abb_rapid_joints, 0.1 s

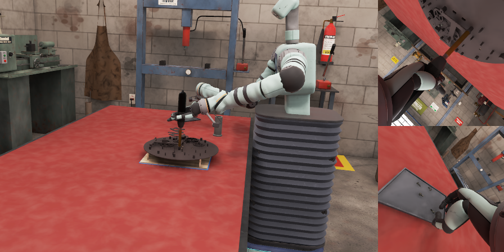R joints 32 8 -13 86 21 -126 120, 528 -232 20, -1 0 -100, 47 -88 0, 3, tips 15 28 90, 15 51 92, 5 36 62. L joints 3 86 -23 112 -7 -44 24, 499 516 178, 63 76 -17, -72 65 23, 0, tips 14 -58 96, 17 -62 106, 4 -31 101. Torso joints 244. Base. Camera 215 1853 501, 16 -96 -25, -98 -17 5
T_ROB_R: MoveAbsJ [32.2,8.1,-13.5,86.4,21.5,-125.8,119.6], vmax, fine, tool0;
T_ROB_R: g_MoveTo 2.6;
T_ROB_R: Set_thumb [15.0,28.2,90.5];
T_ROB_R: Set_index [15.1,50.7,92.0];
T_ROB_R: Set_middle [5.2,36.0,62.3];
T_ROB_L: MoveAbsJ [3.2,86.1,-23.2,112.4,-6.9,-44.3,23.9], vmax, fine, tool0;
T_ROB_L: g_MoveTo 0.0;
T_ROB_L: Set_thumb [14.4,-57.9,96.0];
T_ROB_L: Set_index [17.3,-62.1,105.6];
T_ROB_L: Set_middle [4.3,-31.4,101.1];
Set_torso [244.2];
Set_base [0.0,0.0,0.0];

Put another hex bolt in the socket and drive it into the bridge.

T_ROB_R: MoveAbsJ [32.3,8.0,-13.4,86.3,21.5,-125.8,119.6], vmax, fine, tool0;
T_ROB_R: g_MoveTo 2.2;
T_ROB_R: Set_thumb [14.5,27.9,90.9];
T_ROB_R: Set_index [15.1,50.4,92.0];
T_ROB_R: Set_middle [4.8,36.7,62.0];
T_ROB_L: MoveAbsJ [3.2,85.6,-23.3,112.1,-7.6,-44.4,23.8], vmax, fine, tool0;
T_ROB_L: Set_thumb [18.1,-79.6,78.0];
T_ROB_L: Set_index [17.0,-53.6,103.9];
T_ROB_L: Set_middle [5.2,-26.4,98.4];
